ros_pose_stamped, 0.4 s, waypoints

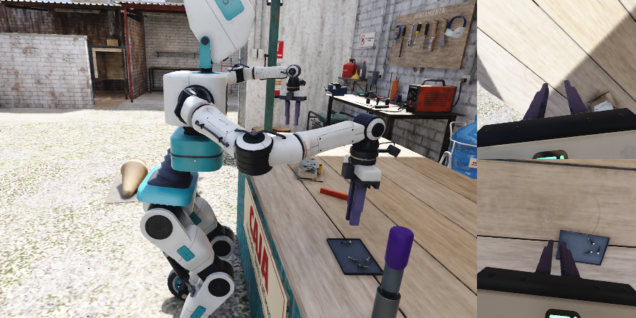R 505 -412 66, 0 2 -100, 1 -100 -2, 16. L 478 417 166, 5 2 -100, 81 -59 3, 39. Base. Camera 166 -1172 479, 2 95 -31, 100 -2 3
right_pose: {position: {x: 0.5052, y: -0.4121, z: 0.0664}, orientation: {x: -1.000, y: -0.004, z: 0.000, w: 0.011}}
right_gripper: {position: 0.0162}
left_pose: {position: {x: 0.4781, y: 0.4170, z: 0.1658}, orientation: {x: 0.890, y: 0.455, z: 0.025, w: 0.002}}
left_gripper: {position: 0.0389}
base: {forward: 0.0000, left: 0.0000, turn_left: 0.000}

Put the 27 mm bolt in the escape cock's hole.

right_pose: {position: {x: 0.5063, y: -0.4379, z: 0.0300}, orientation: {x: -1.000, y: 0.004, z: 0.001, w: -0.002}}
base: {forward: 0.0000, left: 0.0001, turn_left: 0.000}
